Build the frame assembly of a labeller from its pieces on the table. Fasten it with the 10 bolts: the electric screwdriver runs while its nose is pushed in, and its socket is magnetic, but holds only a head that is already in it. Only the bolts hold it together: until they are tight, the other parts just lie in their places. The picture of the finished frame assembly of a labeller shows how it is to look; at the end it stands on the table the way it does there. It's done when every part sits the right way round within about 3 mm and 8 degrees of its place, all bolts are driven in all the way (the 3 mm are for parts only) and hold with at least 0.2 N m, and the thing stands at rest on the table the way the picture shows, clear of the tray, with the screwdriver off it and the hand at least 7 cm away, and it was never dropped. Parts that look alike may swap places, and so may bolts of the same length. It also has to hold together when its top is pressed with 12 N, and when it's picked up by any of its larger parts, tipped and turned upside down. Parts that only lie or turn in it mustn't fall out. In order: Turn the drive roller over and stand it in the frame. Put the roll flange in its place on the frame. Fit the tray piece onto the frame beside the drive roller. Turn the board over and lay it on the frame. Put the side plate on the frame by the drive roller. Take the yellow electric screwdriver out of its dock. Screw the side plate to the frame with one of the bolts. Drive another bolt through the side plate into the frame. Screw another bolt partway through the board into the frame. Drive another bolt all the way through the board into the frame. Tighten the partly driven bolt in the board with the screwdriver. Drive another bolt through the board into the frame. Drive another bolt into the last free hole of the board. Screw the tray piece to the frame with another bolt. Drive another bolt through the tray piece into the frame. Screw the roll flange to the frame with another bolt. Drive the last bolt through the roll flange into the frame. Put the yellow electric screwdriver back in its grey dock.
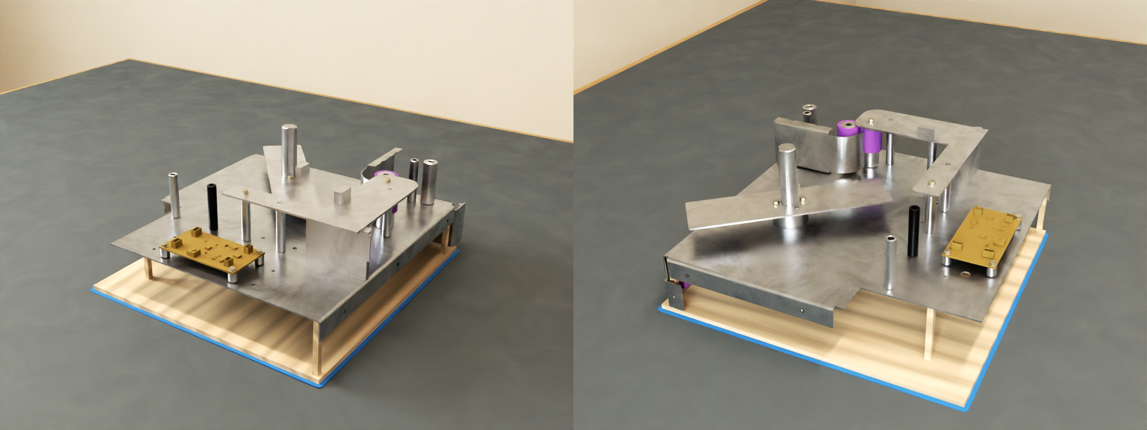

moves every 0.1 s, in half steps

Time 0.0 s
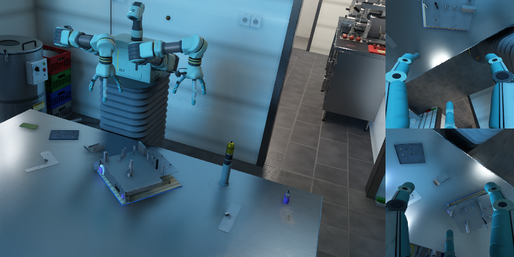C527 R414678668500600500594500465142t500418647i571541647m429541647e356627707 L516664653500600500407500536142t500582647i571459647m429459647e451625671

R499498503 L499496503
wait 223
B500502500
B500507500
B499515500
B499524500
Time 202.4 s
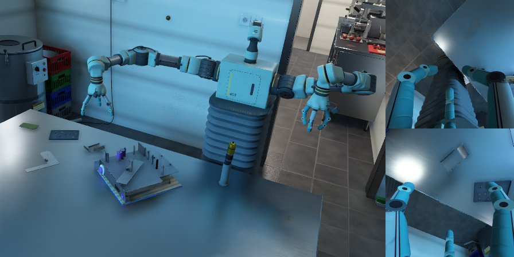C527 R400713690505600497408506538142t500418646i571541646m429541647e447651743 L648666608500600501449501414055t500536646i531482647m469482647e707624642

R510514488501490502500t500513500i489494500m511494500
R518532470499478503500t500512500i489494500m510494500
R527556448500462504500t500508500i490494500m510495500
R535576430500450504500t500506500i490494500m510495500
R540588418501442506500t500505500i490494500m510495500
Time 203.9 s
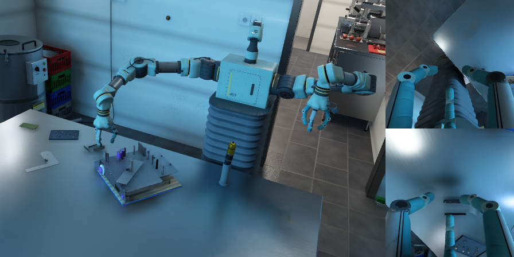C527 R413743663500600499404500473054t500458647i527515647m473516647e447660721 L648666608500600501449500414055t500536646i531482647m469482647e707624642

Rt500513500i495497500m505497500
Rt500513500i497498500m504498500
Rt500502499i497498499m503498499
Rt500503498i493496497m507495497
Rt500507497i488494495m511493495
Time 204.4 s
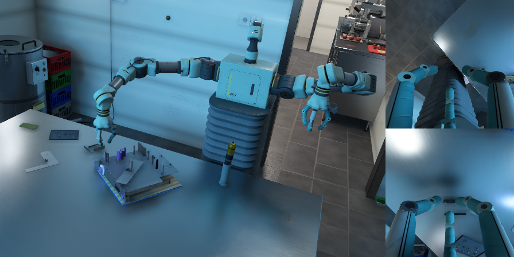C527 R413743663500600500404500473032t500472646i519511646m481511647e447659720 L648666608500600501449501414055t500536646i531482647m469482647e707624642

Rt500511497i487493494m513493494
hold
Rt500495503i509505504m491505504
Rt500496503
hold
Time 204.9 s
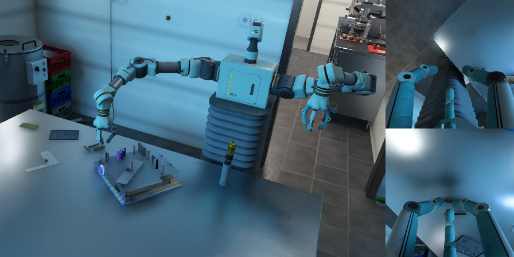C527 R413743663500600500404500473021t500477646i514508645m486508645e447659720 L648666608500600501449501414055t500536646i531482647m469482647e707624642

hold
hold
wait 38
R501498502
R499504503
R497514504
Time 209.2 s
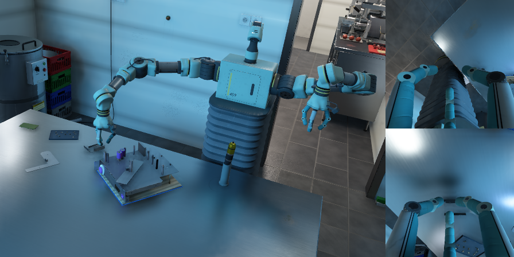C527 R413743663500600500404500473028t500478646i519511646m481511647e447660720 L648666608500600501449501414055t500536646i531482647m469482647e707624642

R495526503
R493536504
R491536505
R494528505
R497516504
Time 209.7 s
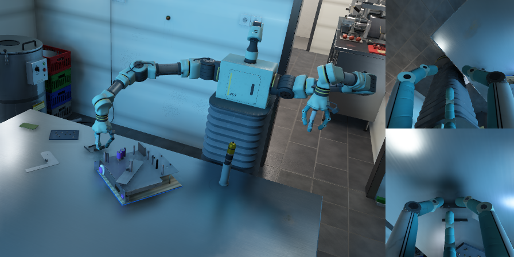C527 R411751664500600500404500473028t500478646i519511646m481511647e448663718 L648666608500600501449501414055t500536646i531482647m469482647e707624642

hold
R501500502500502500500
hold
R503496501
hold
hold
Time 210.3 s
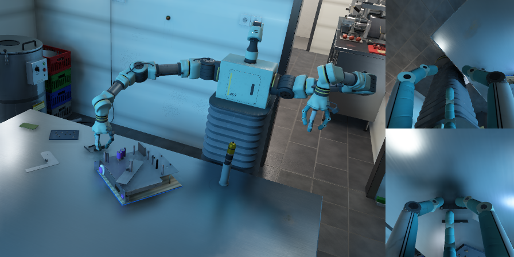C527 R411751664500600500403500474028t500478646i519511646m481511647e448664717 L648666608500600501449501414055t500536646i531482647m469482647e707624642

hold
hold
hold
R502496504
hold
hold
R504496503
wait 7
R501500502
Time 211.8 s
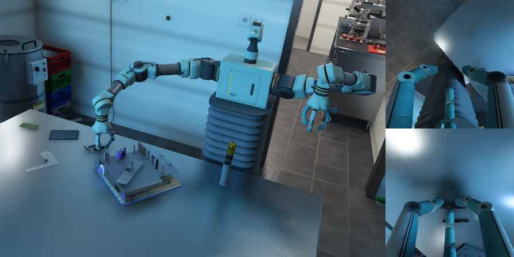C527 R411751664500600500403500474028t500478646i519511646m481511647e448664718 L648666608500600501449501414055t500536646i531482647m469482647e707624642

R501502502
R501504502
R503504501
R503504501
R503504501
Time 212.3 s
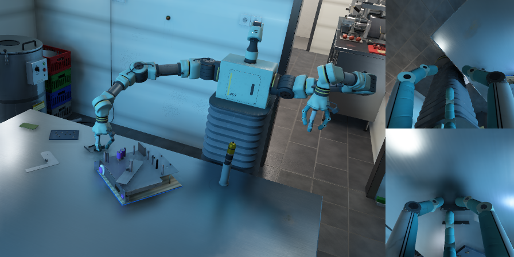C527 R411752664500600500403500474028t500478646i519511646m481511647e448665717 L648666608500600501449501414055t500536646i531482647m469482647e707624642

R501504502
R501504502
R503496501
R503496501m499501500
hold
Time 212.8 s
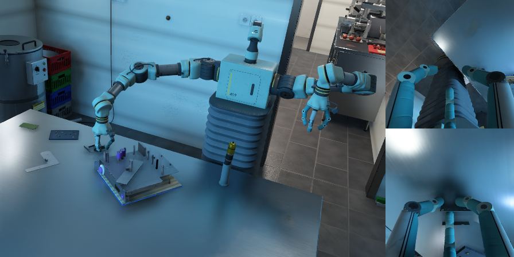C527 R411753664500600500403500474028t500478646i519511646m481510646e448665717 L648666608500600501449501414055t500536646i531482647m469482647e707624642

hold
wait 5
Rt500502500i498499500m501499500
Rt500505500i496498500m504498500
hold
Rt500501500i499500500m501499500
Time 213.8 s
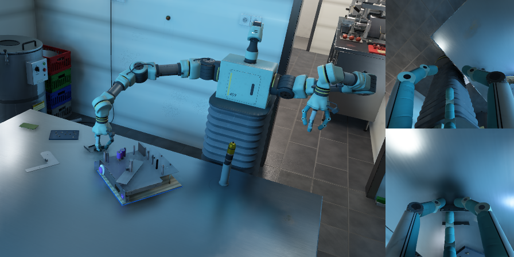C527 R411753664500600500403500474021t500482646i515509646m484509646e448665717 L648666608500600501449501414055t500536646i531482647m469482647e707624642

Rt500504499i495497498m505498498
R502496504t500508497i490494495m510495496
Rt500510496i488492494m512493494
Rt500511495i487492493m513492493
Rt500510495i487493492m513492492
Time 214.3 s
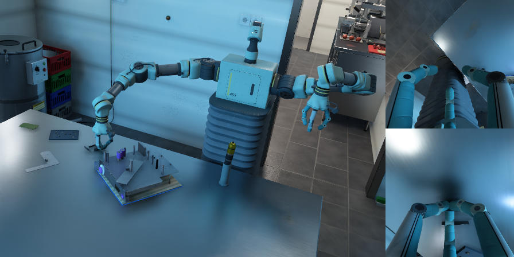C527 R411753664500600500403500474000t500491643i506502642m493504642e448665717 L648666608500600501449501414055t500536646i531482647m469482647e707624642

R503496501t500509496i488494493
Rm512494493
Rt500508496
Rt500506497m514493491
Rt500507497i489496494
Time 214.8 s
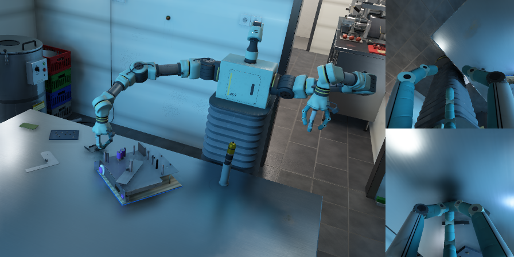C527 R411753664500600500403500474000t500495642i504500641m493504643e448665718 L648666608500600501449501414055t500536646i531482647m469482647e707624642

Rm514493492
hold
Rt500507496i489496493m514492491
Rt500508495i488495492m515491490
hold
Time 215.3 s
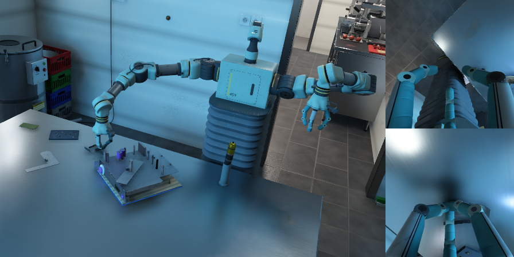C527 R411753664500600500403500474000t500495643i503499642m493504643e448665717 L648666608500600501449501414055t500536646i531482647m469482647e707624642

hold
hold
Rt500508496
hold
Rm515490490
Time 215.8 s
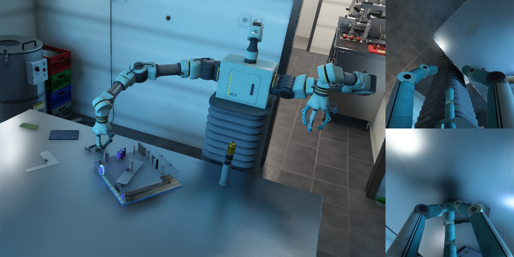C527 R411753664500600500403500474000t500495643i503499642m493504643e448665717 L648666608500600501449501414055t500536646i531482647m469482647e707624642

hold
Rt500509495
Rm515490489
hold
hold
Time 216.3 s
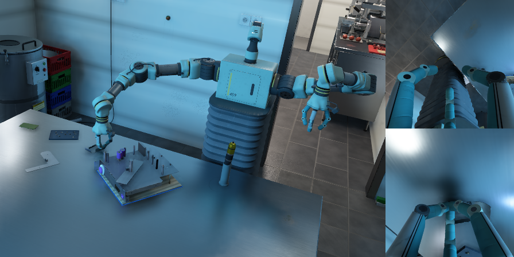C527 R411753664500600500403500474000t500495643i503499642m494505644e448665717 L648666608500600501449501414055t500536646i531482647m469482647e707624642

Rm515489489
hold
hold
hold
hold
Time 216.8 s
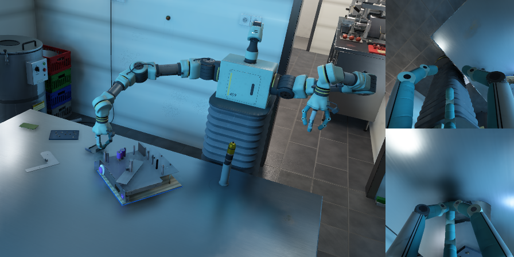C527 R411753664500600500403500474000t500495643i503499642m494505644e448665717 L648666608500600501449501414055t500536646i531482647m469482647e707624642

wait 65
Li499500500m501501500
R501494502 L495500503501504502500t500496500i496502500m505503500
R501492502 L481502503501510506500
R501486502 L453508504503524514500t500496500i496502500m505503500
R501480502 L421514505505540522500t500496501i497502500
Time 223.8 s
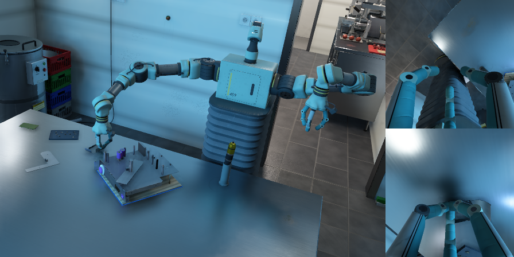C527 R411752664500600500403500474000t500495643i503499642m494505644e448664718 L645667608497600501445500417047t500532646i527484647m474485647e706625641

R501470502 L396518505505552531500t500497500i495503499m505503499
R501460502 L383520505503558537500t500492498i489506496m511506496
R504450500 L377520506501560540500t500499500i500500501m499500500
R510442497500504500500 L373522508497562542500i503498501
R528438490500516496500 L373522508495562543500i505497502e453518450
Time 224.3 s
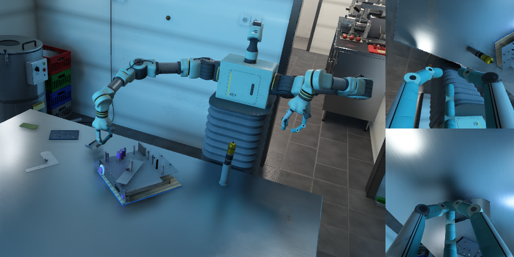C527 R411744664500600500403500475000t500495643i503499642m494505644e447660720 L620671609476597509418484445037t500528646i523487646m477487646e698627631

R553436481499530494500 L373524508492560545500
R581434469499544489500 L375524507490558546500m499499500
R599434464498556488500 L375526507487556548500
R608434461499562485500 L374524505483556550500
R611434462501566484500 L374524505479554550500
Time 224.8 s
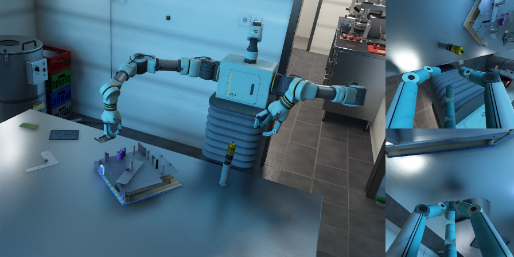C527 R425732658506600498400506501000t500495643i503499642m494505644e446655724 L595676611454587517411458481041t500529647i525486647m475486646e688633621

R613434461502566483500 L376524504477550551500e439548453
R615436460502566483500 L380524504476546549500
R618442458504566482500 L398520504479538542500
R620448457506568481500 L425516503483528532500
R622454456508570480500 L455508501489518522500
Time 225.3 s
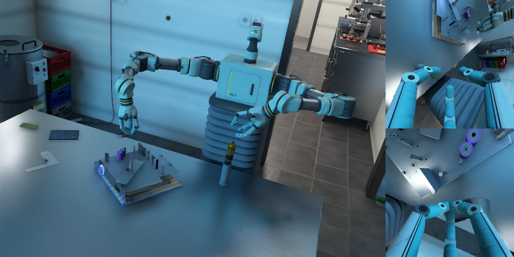C527 R451719648517598494416518551000t500495643i503499642m495505644e447652723 L568681611434571525431430519042t500529647i525485647m475486646e676642612

R623458456509570479500
R623460456511570478500e508494455
R625462455513570477500
R623462454513570477500
R623462454515570476500 L501496502
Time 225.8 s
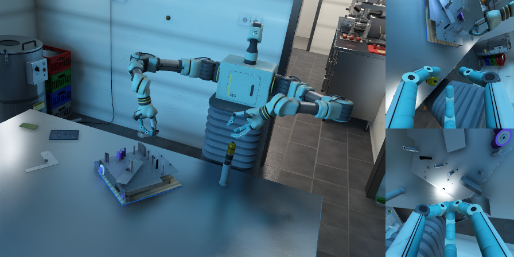C527 R474712640527596491450522584000t500495643i503499642m495505644e448651714 L565682611432569526436427524042t500529647i525485647m475486646e674645611

R623464454517568476500
R623466456518568475500
R623464456521568475500
R623464456521568475500
R623464456523566475500m514488489
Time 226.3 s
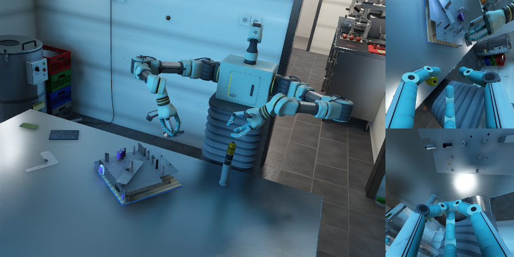C527 R503704628538591486505513599000t500495643i503499642m495505644e452652701 L565682611432569526436427524042t500529647i525485647m475486646e674645611

R623464456525566474500
R623462456526564473500
R624464457526564473500e541504422
R623464458528562472500
R618466458528560472500 L502498504
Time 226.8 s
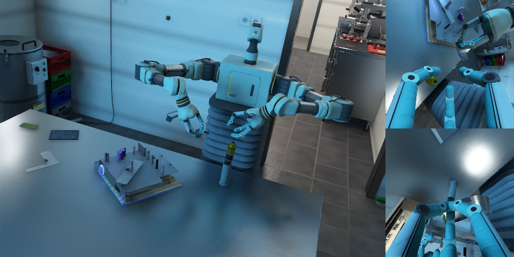C527 R526698619547587483546492588000t500495643i503499642m495505643e459653685 L565682611432568526436427524042t500529647i525485647m475486646e674645611

R602470462525552475500
R578476473519540481500
R548484484511526487500
R524490494
hold
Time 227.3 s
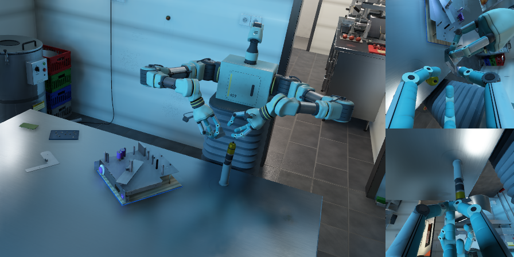C527 R545693612554582480568472567000t500495643i503499642m495505643e466654676 L565682611432568526436427524042t500529647i525485647m475486646e674645612

hold
hold
hold
hold
hold
hold
R499498503
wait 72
L497502508494496501500
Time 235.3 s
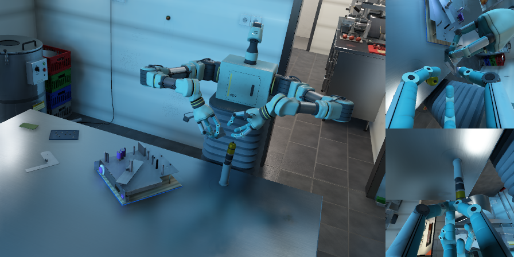C527 R545692612554582480568472567000t500495643i503499642m495505643e466654676 L565682611432568526436427524042t500529647i525485647m475486646e674645612

L496510514487490505500
L491518523477482508500
L488524529470476511500
L487522532471478513500
L488518529475482513500
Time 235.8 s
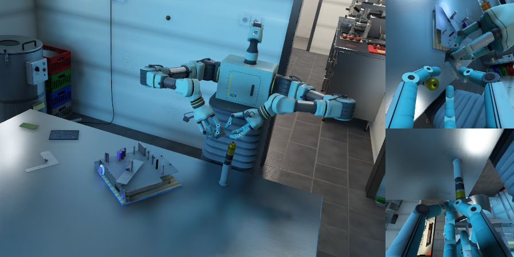C527 R545692612554582480568472567000t500495643i503499642m495505643e466654676 L563686614426567506436428527042t500529647i525485647m475486646e677643613

L490514523481484510500
L491516521481484508500
L488520520483486507500
L482520518483488507500
L477520512489490506500
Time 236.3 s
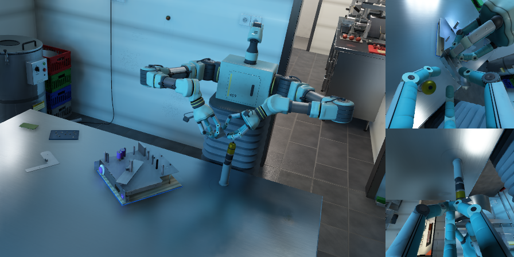C527 R545693612554582480568472567000t500495643i503499642m495505643e466654676 L561690618423562490438428530042t500529647i525485647m475486646e675647612

L475518504493494504500
L477514499
L481512499e477506491
L488506499
hold
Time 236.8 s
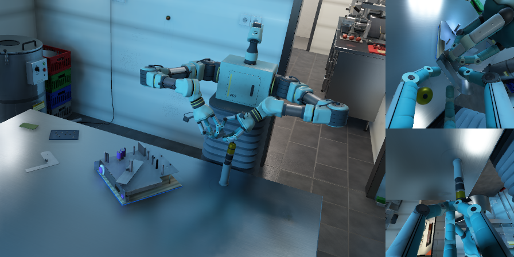C527 R545693612554582480568472567000t500495643i503499642m495505643e466654676 L556694618422561486438428531042t500529647i525485647m475486646e670650609

hold
hold
hold
hold
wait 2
Lt500495500i496503500m504502500
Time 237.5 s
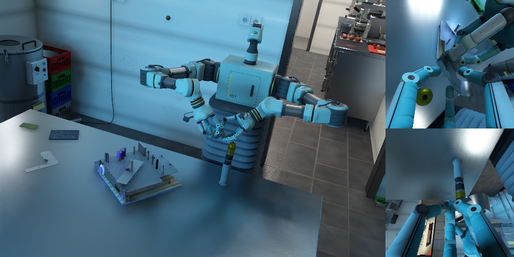C527 R545692612554582480568472567000t500495643i503499642m496505643e466654676 L556694618422561486438428531042t500529647i525485647m475486646e670650609

hold
Lt500495500i496503500m504502500
Lt500495500i496502500m504502500
Li496502500m504502500
Lt500499500i499500500m501500500
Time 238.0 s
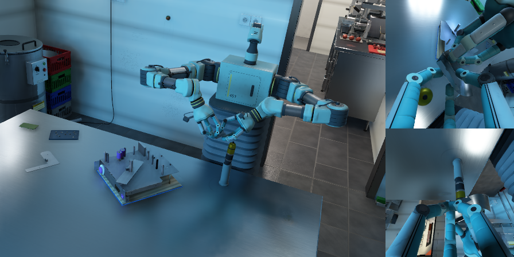C527 R545693612554582480568472567000t500495643i503499642m496505643e466654676 L556694618422561486438428531028t500521647i519489647m480488646e670650609

Lt500495498i493504497m506504497
Lt500491496i488507494m511507495
Lt500489496i487508494m513508494
Lt500488495i485509492m515509492
Lt500489495i488507493m513507493
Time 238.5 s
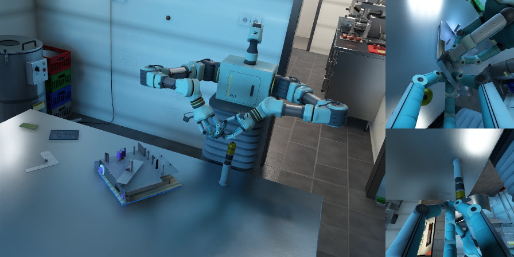C527 R545692612554582480568472567000t500495643i503499642m496505643e466654676 L556694618422561486438428531002t500511643i506496641m493496641e670650609

Lt500490495i490506494
Li490506494m510506494
Li489506494m510506494
Lt500491496
hold
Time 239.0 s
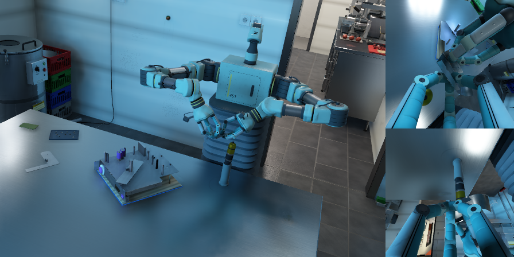C527 R545693612554582480568472567000t500495643i503499642m496505643e466654676 L556694618422561486438428531000t500509643i505497641m494496641e670650609

Lt500490495i489507493m511506493
Lt500489495m512507493
hold
Li488507492
Lt500488494i487508492m512508492
Lm513508492
Li487508491
Lt500488493
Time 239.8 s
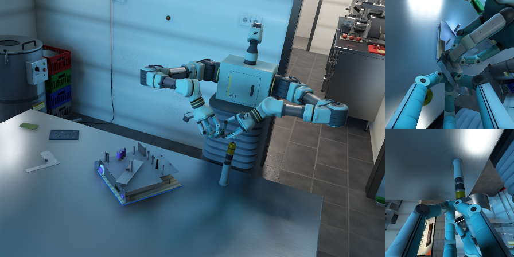C527 R545693612554582480568472567000t500495643i503499642m496505643e466654676 L556694618422561486438428531000t500509644i505496643m494496643e670650609

Lt500487493i486509491m514508491
hold
hold
Li486509490
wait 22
Rt500505498i493498496m507493495
Rt500501500i499500500m501499500
Rt500499500i501501500m499501500
Rt500497500i503502500m498501500
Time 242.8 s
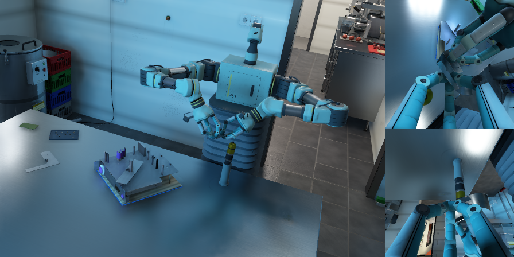C527 R545692612554582480568472567000t500495644i503498643m495506644e466654676 L556694618422561486438428531000t500508644i505496643m494496643e670650609

Rt500496500i504503500m497501499
Rt500491501i509507502m493503501
Rt500487502i515512504m488505502
Rt500488502i516514504
Ri514514504
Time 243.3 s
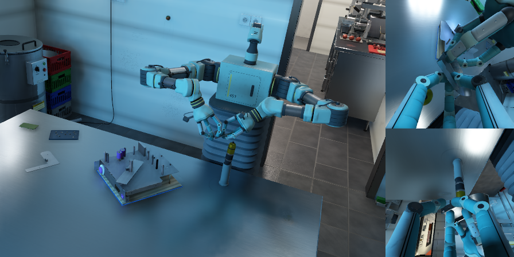C527 R545692612554582480568472567017t500483645i515504644m486510645e466654676 L556694618422561486438428531000t500508644i505496643m494495643e670650609

Rt500496501i510513502m496501501
Ri506511502
Ri502508501
Ri499506500
Ri496504500
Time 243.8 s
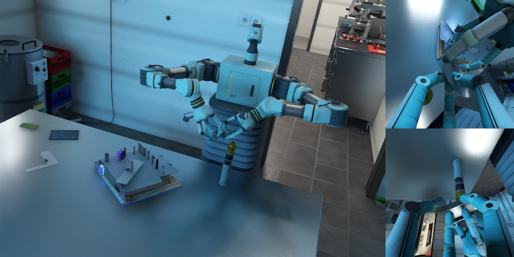C527 R545693612554582480568472567036t500477646i528516647m481511646e466654676 L556694618422561486438428531000t500508644i505496643m494495643e670650609

R499494503i494503500
R497490504i493502500
R492482506i492501500
R486474507i492501499
R481466510i493501499
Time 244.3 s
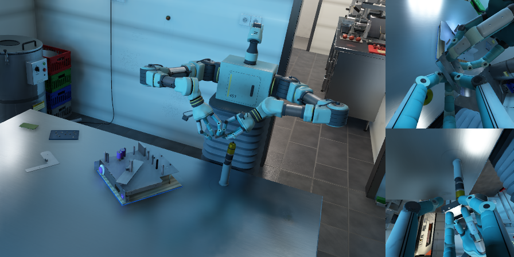C527 R543691613554582480568472567032t500477647i523514648m481511646e465653677 L556694618422561486438428531000t500508644i505496643m494495643e670650609

R478464509i493501499
R478462509i494500499 Lt500488493
R478462509i499497499 Lt500487493m514509490
R481466510i502497500
R482472509i503497500
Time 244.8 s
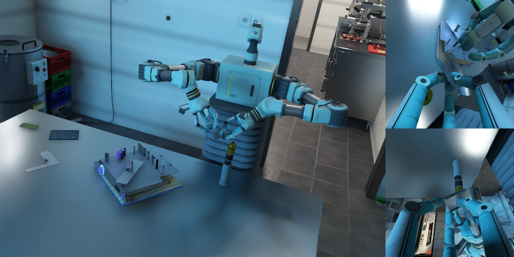C527 R539684614554582480568471567029t500477647i517513646m481511646e463649680 L556694618422561486438428531000t500508644i505496643m494496643e670650609

R489480508
R494488505
Ri501500500
hold
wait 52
R492496511501498502500
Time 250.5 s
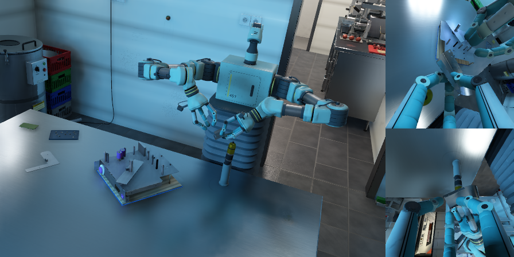C527 R537681615554582480568472567030t500477647i520511646m481511646e463648681 L556694618422561486438428531000t500508645i505496643m494496643e670650609

R480492522501496506500
R455486544500494513500
R434480564501490520500
R417478579502488526500
R409478589503486528500
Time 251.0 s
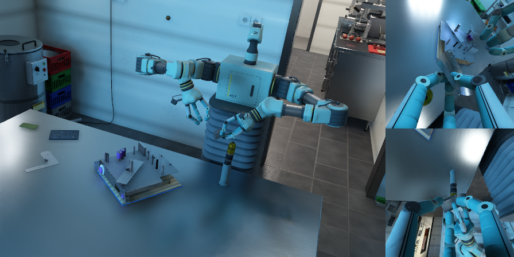C527 R529679622548586482568477570030t500477647i520511646m480511646e458644689 L556694618422561486438428531000t500508645i505496643m494496643e670650609

R405476590504486529500
R405476590504486529500
R405474590506486529500
R405476590506484529500
R405476590506484529500
